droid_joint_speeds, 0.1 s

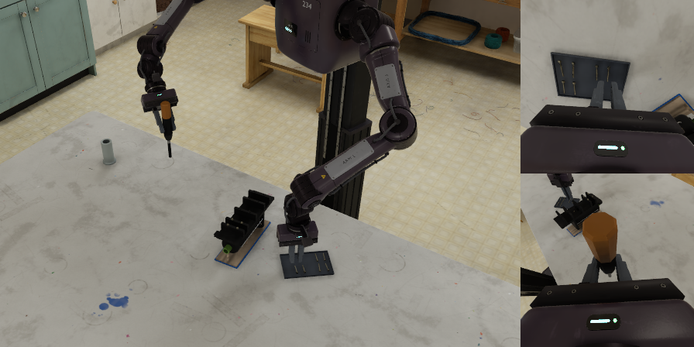R joints 51 69 -77 93 -37 27 38, 487 -220 238, 20 74 -64, 97 -26 0, 28. L joints 31 52 -63 77 -58 -26 -21, 410 334 40, 0 0 -100, 87 -49 0, 12. Torso joints 889. Base. Camera 1302 1258 1332, -50 -62 -61, -78 62 1

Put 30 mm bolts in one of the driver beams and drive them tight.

[0.00, 0.00, 0.00, 0.00, 0.00, 0.00, 0.00, 1.00, 0.06, -0.06, -0.02, -0.32, 0.06, 0.13, -0.23, 0.89, 0.000, 0.000, 0.000, 0.00]
